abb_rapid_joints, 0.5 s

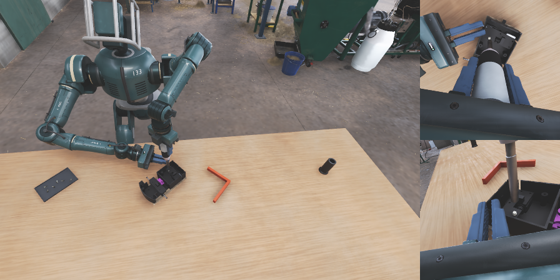R joints 67 20 -97 97 -25 -4 -88, 441 164 67, 24 95 -20, 97 -25 0, 7. L joints 141 21 -146 93 -39 67 173, 480 173 203, 0 -1 -100, 68 73 -1, 37. Torso joints 282. Base. Camera 1007 234 863, -64 15 -75, 15 99 6
T_ROB_R: MoveAbsJ [66.8,20.3,-97.0,96.5,-24.7,-4.1,-88.3], vmax, fine, tool0;
T_ROB_R: g_MoveTo 7.2;
T_ROB_L: MoveAbsJ [141.3,21.1,-145.7,93.0,-39.2,66.5,173.0], vmax, fine, tool0;
T_ROB_L: g_MoveTo 36.7;
Set_torso [282.1];
Set_base [0.0,0.0,0.0];

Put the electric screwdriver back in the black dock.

T_ROB_R: MoveAbsJ [67.2,20.3,-97.7,96.3,-24.4,-4.1,-88.1], vmax, fine, tool0;
T_ROB_R: g_MoveTo 8.6;
T_ROB_L: MoveAbsJ [141.3,21.1,-145.7,92.9,-39.1,66.7,172.9], vmax, fine, tool0;
T_ROB_L: g_MoveTo 1.3;
Set_base [0.0,0.2,0.0];
